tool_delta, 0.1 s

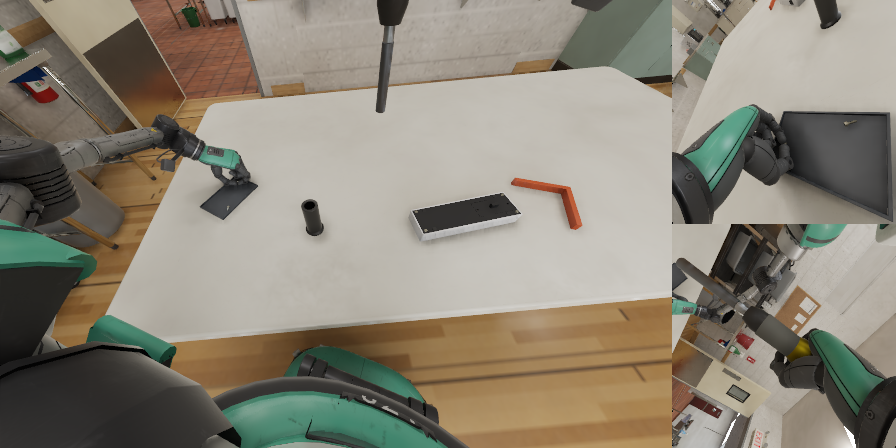R 11 -24 317, -58 8 81, -81 7 -59, 0, tips 35 61 104, 20 35 71, 5 35 71, -9 30 66, -21 29 64. L -332 489 506, 3 100 1, -98 3 -18, 0, tips 18 -38 106, 19 -55 108, 7 -43 74, -10 -40 66, -21 -39 60. Base. Head 20 46. Camera 488, -5 82 57, 100 6 0

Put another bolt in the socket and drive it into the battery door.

R499500500500501500500t499503499i501509486m500509482r498512486l499509482 L500500500t500499500i500503500m500500500r500500500l500500499 B500500500 E500500
